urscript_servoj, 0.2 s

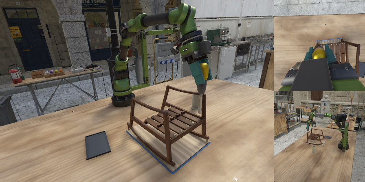R joints 1 33 15 61 -30 78 -20, 572 83 272, 36 7 -93, 18 -98 -1, 39. Camera 871 -317 416, -84 41 -35, 47 88 -9
servoj([0.0099, 0.5686, 0.2540, 1.0665, -0.5252, 1.3592, -0.3453])
rq_move(150)

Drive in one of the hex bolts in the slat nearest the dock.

servoj([0.0143, 0.5673, 0.2560, 1.1047, -0.5115, 1.3129, -0.3263])
rq_move(177)
